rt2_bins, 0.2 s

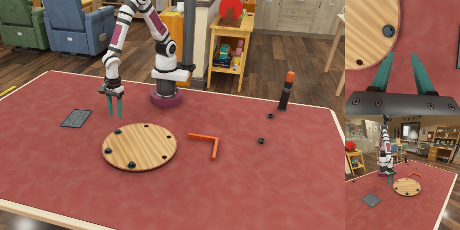R 309 -142 73, 4 -2 -100, -18 -98 1, 39. Camera 1225 368 724, -81 -22 -54, -27 96 1

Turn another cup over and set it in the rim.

0 96 110 128 132 148 128 131
